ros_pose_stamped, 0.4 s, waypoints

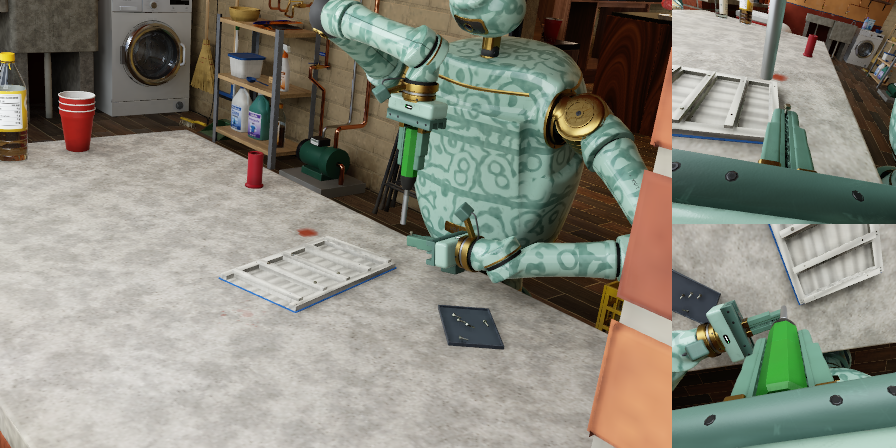R 423 58 1001, 0 0 -100, -6 -100 0, 31. L 400 73 838, 0 -99 -15, -100 0 -1, 2. Base. Camera 1642 1023 1415, -69 -64 -34, -70 70 9
right_pose: {position: {x: 0.4232, y: 0.0580, z: 1.0013}, orientation: {x: 1.000, y: -0.029, z: -0.001, w: 0.000}}
right_gripper: {position: 0.0307}
left_pose: {position: {x: 0.4003, y: 0.0734, z: 0.8377}, orientation: {x: 0.533, y: -0.540, z: 0.464, w: 0.457}}
left_gripper: {position: 0.0016}
base: {forward: 0.0000, left: 0.0000, turn_left: 0.000}

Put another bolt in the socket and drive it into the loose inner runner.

right_pose: {position: {x: 0.3982, y: 0.0628, z: 0.9899}, orientation: {x: 1.000, y: -0.004, z: -0.004, w: -0.001}}
right_gripper: {position: 0.0207}
left_pose: {position: {x: 0.3997, y: 0.0712, z: 0.8367}, orientation: {x: 0.535, y: -0.534, z: 0.465, w: 0.460}}
left_gripper: {position: 0.0001}
base: {forward: 0.0001, left: 0.0000, turn_left: 0.000}
